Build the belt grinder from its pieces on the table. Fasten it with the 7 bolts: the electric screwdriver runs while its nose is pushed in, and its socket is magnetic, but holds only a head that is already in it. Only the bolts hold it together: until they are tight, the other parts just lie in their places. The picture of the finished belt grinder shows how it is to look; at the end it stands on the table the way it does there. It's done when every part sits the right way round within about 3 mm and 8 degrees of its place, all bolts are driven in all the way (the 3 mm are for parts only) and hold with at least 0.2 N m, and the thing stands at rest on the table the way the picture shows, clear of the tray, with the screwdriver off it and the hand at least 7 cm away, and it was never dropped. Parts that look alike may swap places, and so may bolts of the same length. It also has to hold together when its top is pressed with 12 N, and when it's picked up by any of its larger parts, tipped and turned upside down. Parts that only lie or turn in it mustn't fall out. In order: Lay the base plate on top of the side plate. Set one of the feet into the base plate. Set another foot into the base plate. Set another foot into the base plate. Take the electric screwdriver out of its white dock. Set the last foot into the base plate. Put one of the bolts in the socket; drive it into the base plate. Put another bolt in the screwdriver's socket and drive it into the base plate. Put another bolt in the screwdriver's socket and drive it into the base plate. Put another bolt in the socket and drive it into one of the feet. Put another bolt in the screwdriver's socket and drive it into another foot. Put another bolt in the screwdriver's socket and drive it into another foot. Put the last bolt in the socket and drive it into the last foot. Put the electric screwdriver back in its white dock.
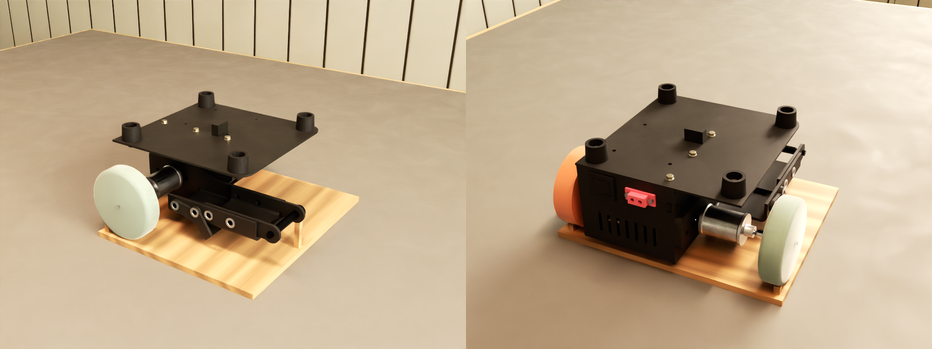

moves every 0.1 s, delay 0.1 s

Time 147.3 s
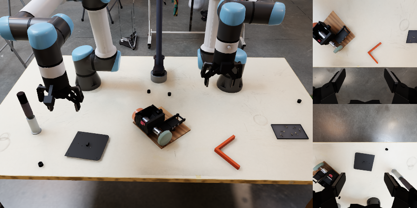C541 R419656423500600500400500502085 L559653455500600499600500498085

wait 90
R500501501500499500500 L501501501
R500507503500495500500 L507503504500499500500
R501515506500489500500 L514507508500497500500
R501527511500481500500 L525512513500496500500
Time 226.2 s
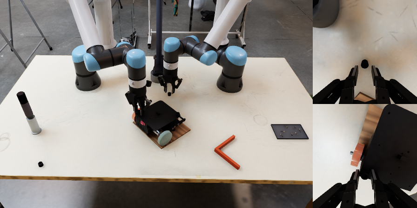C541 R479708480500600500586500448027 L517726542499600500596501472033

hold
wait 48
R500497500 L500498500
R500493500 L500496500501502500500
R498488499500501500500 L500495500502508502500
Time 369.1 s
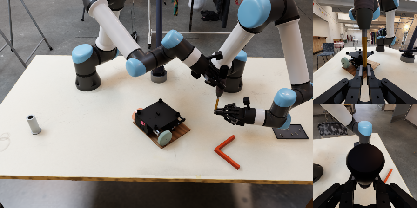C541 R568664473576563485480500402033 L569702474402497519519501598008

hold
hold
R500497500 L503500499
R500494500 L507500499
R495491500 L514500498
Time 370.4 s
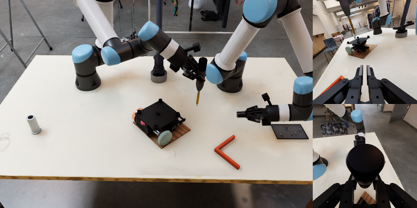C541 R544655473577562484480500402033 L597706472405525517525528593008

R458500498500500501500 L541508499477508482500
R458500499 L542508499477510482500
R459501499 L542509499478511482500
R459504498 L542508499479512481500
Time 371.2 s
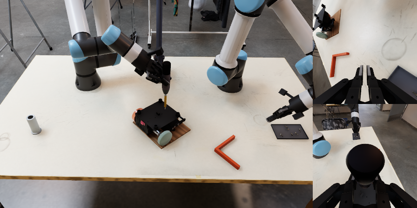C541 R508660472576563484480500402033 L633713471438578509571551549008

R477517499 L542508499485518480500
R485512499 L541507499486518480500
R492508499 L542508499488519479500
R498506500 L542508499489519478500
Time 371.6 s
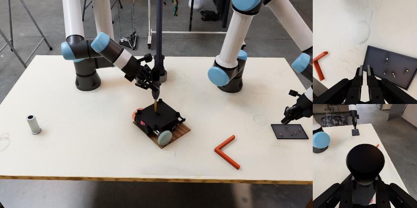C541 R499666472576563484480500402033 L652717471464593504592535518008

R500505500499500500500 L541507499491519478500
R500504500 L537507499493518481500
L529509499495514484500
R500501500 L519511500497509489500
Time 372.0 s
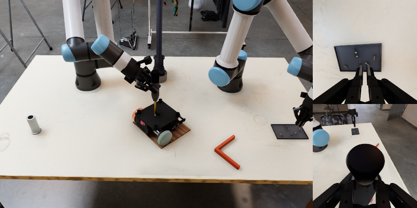C541 R499669472576563484480499402033 L669720470491600498599508489008

L509512500498505494500
L503511500499502497500
L501508500
L500504500
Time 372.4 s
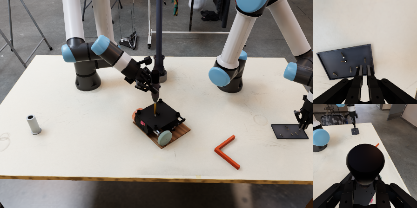C541 R499669472576563484480499402033 L673724470499600496598500483008

hold
hold
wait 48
R500501501 L500503500
R500503501 L500506499
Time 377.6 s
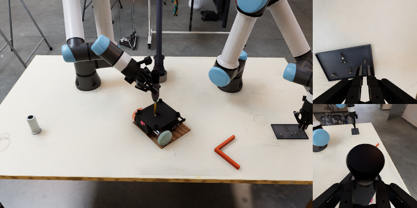C541 R499669472576563484480499402033 L673725470500600496598500483008

R500504500 L500508500
R500504500 L500508500
L501507500
R499501500 L500506500
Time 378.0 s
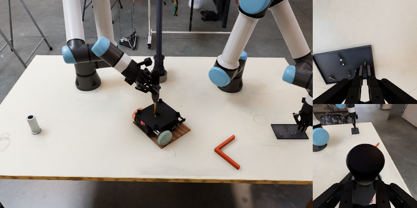C541 R500671472576563484480499402033 L673728470500600496598500483008

R499501500 L500504500
R500501500 L500503500
R500501500
R500502500 L500502500
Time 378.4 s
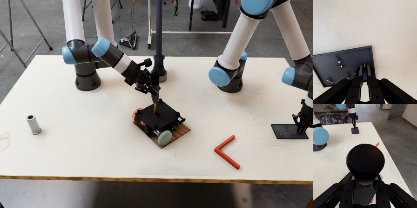C541 R499671472576563484480499402033 L673730470500600496598500483008

hold
hold
hold
L500501500500500500495
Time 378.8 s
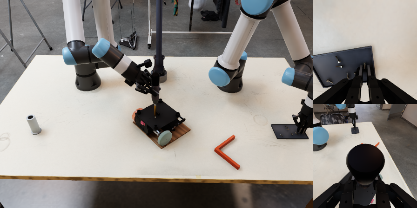C541 R499672472576563484480499402033 L673730470500600496598500483008

hold
hold
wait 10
R500500500
hold
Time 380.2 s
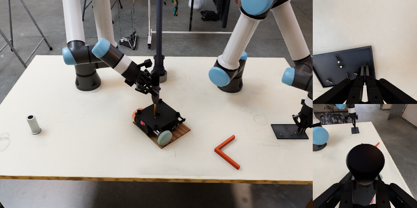C541 R499672472576563484480499402033 L673730470500600496598500483002

R500500500
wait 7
R500500500
R499501500
R499501500
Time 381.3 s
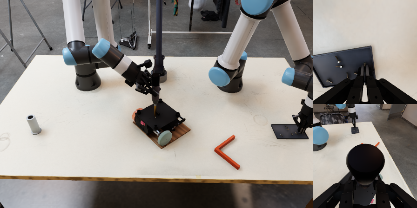C541 R500673472576563484480499402033 L673730470500600496598499483002

R500501500
R500501500
R500501500
hold
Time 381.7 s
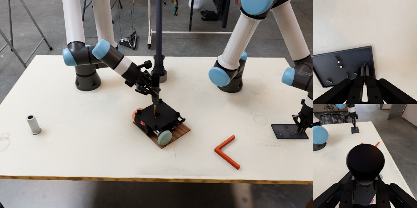C541 R499673472576563484480499402033 L673730470500600496598500483002

R500500500
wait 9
R500501501
hold
R499501501
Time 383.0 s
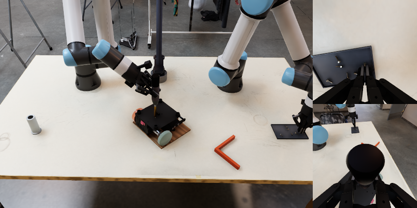C541 R500674472576563484480499402033 L673730470500600496598500483002

R500501501
R501501501
R502501500
R502501498
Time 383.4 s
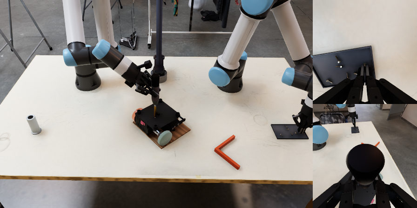C541 R499674472576563484480498402033 L673730470500600496598500483002

R501500498
R499500499
hold
R498500500
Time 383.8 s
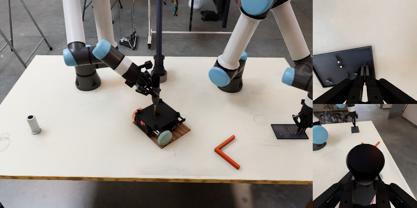C541 R500674472576563484480499402033 L673730470500600496598500483002

hold
R499501501
R500500501
R501500500
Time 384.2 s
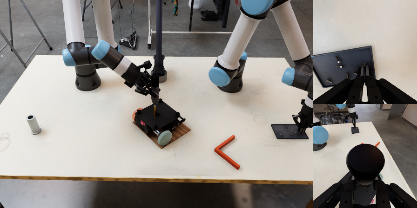C541 R499674472577562484480499402033 L673730470500600496598500483002

hold
hold
hold
hold
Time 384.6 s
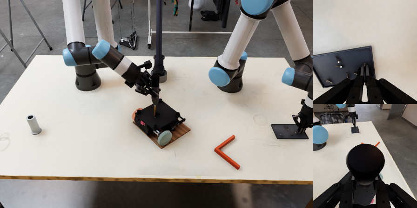C541 R499674472576563484480499402033 L673730470500600496598500483002

hold
hold
hold
hold
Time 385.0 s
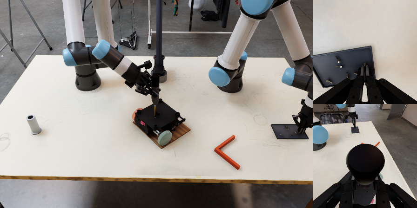C541 R499674472576563484480499402033 L673730470500600496598500483002

hold
hold
hold
R500502500
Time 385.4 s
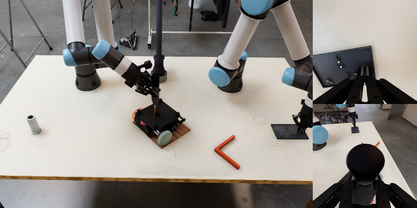C541 R499674472576563484480499402033 L673730470500600496598500483002

hold
R500503500
hold
hold
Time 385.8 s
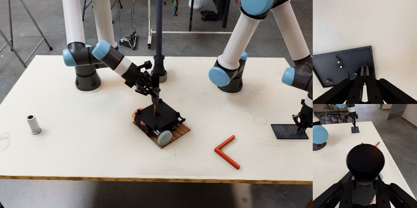C541 R499674472576563484480499402033 L673730470500600496598500483002

R500503500
hold
hold
R500503500
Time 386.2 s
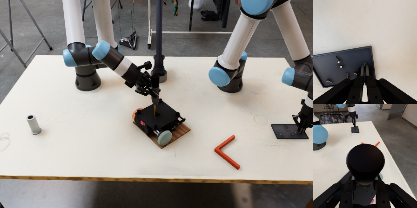C541 R499674472576563484480499402033 L673730470500600496598500483002

hold
hold
R501503499
hold
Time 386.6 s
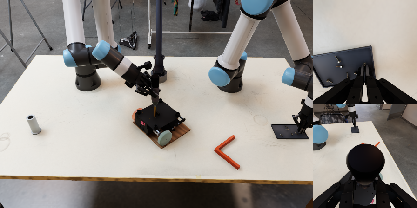C541 R499675472576563484480499402033 L673730470500600496598500483002

R500503500
hold
hold
hold
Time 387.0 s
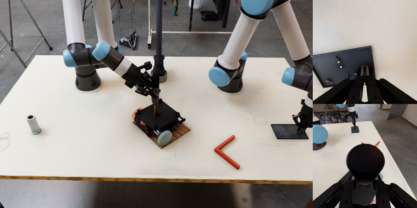C541 R499675472576563484480499402033 L673730470500600496598500483002

hold
R500504500
hold
hold
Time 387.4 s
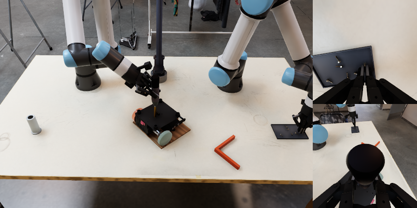C541 R499675472576563484480499402033 L673730470500600496598500483002

hold
hold
hold
hold
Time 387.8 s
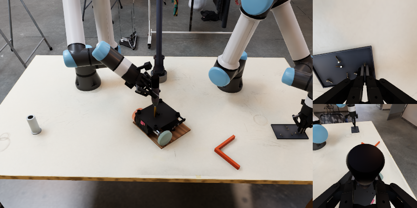C541 R499675472576563484480499402033 L673730470500600496598500483002

R501503499
hold
R500503500
hold
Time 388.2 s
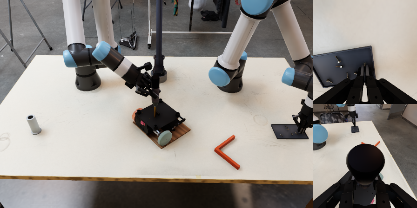C541 R499675472576563484480499402033 L673730470500600496598500483002

R500504500
hold
hold
hold
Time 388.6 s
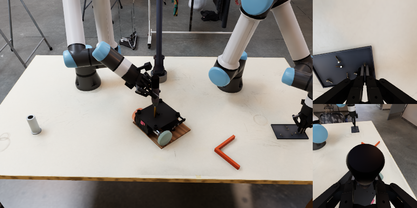C541 R499676472576563484480499402033 L673730470500600496598500483002

hold
hold
hold
R500504500
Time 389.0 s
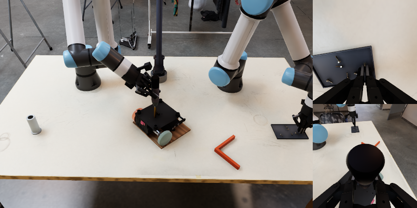C541 R499676472576563484480499402033 L673730470500600496598500483002

hold
hold
R501503499
hold
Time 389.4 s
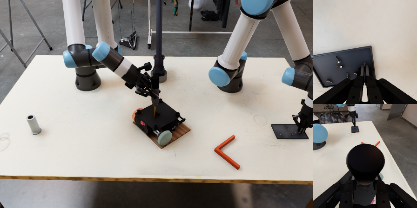C541 R499676472576562484480499402033 L673730470500600496598500483002

hold
R500503500
hold
hold
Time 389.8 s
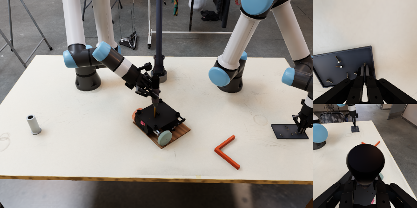C541 R499676472576563485481499402033 L673730470500600496598500483002

hold
hold
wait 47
R501501500 L500497500
R501498500 L499492500
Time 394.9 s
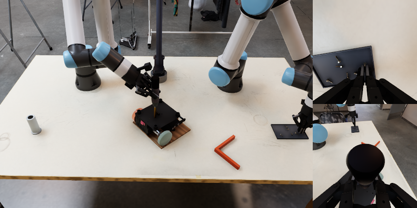C541 R499676472576563484480499402033 L673730470500600496598500483002

R500493500 L495485500500498502500
R501489500 L489481500501495505500
R508484500 L478483501504490511500
R515481501 L467487501506486516500
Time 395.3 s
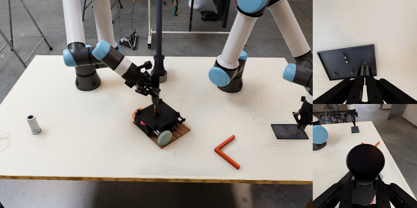C541 R500673472576563484480499402033 L670725470496600496599503486002

R524479501 L461490501507483519500
R532478501 L457491501509481521500
R537480501 L455492501512480522500
R539484501 L455492501514480522500
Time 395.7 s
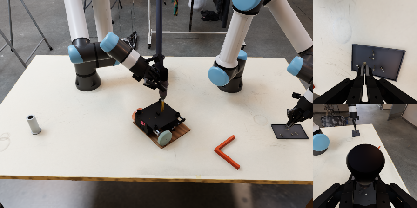C541 R510665472576563484481499402033 L654720471471596502595529512002

R541489501 L455492501515482521500
R542493502500500499500 L456492500515483521500
R543496502 L456492500517483521500
R543497501 L456491500519484520500
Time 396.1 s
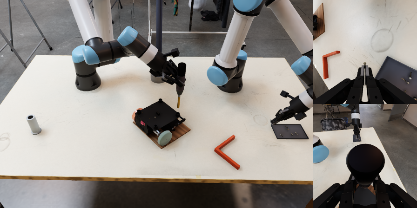C541 R528660473576563485481499402033 L634716471442581509575548545002

R543497500 L455491500520486520500
R543496501 L456491501521487520500
R542495501 L457491501522488520500
R542493501 L457491501523490520500
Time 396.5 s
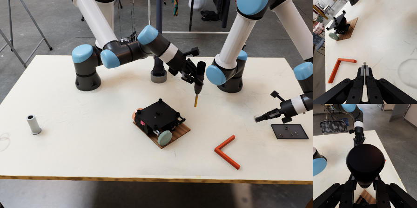C541 R547659473576564485481500402033 L615713471420558515548548573002

R539492501 L457491500523492519500
R534492501 L457491500524493519500
R525494501 L457491500524494519500
R515498501 L458491501524496518500
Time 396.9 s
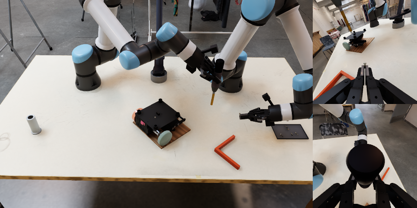C541 R564657474576563485481499402033 L596708472406528519527528592002

R506501500 L459491502521498515500
R501503500 L462492502516499512500
R499503500 L468493503510499508500
R500504500 L473494504
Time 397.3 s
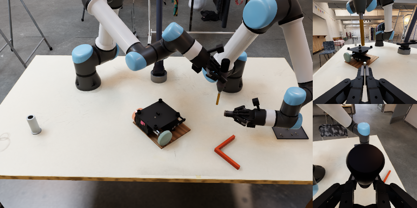C541 R569657474576563484480499402033 L578704472402501520520504598002

R500502500 L481495504
R500501500 L488497503501500501505
L494499501
L498500500500499500500
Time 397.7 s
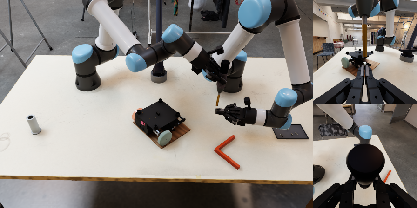C541 R569658474576563484480499402033 L569702474402497520520501598003

L500500500499499500497
L500500500500500500500
hold
hold
